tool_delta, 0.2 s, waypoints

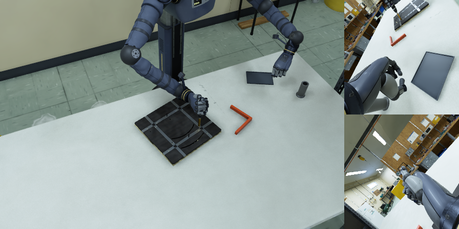R 194 1166 1047, 97 -14 -22, -25 -21 -95, 0, tips 54 100 78, 22 35 62, 6 31 59, -11 27 53, -27 39 71. L 566 1295 1365, 0 100 0, 61 0 79, 1, tips 18 -35 106, 18 -59 108, 6 -44 74, -10 -40 66, -21 -39 59. Base. Camera 1369, 0 77 64, 100 0 0

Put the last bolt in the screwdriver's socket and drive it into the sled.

R495499500500500500500t500500500i500501499m500502499r501501498l500501497 L500500500500500500499t500500500i500500500m500500500r500500499l500500500 B500500500
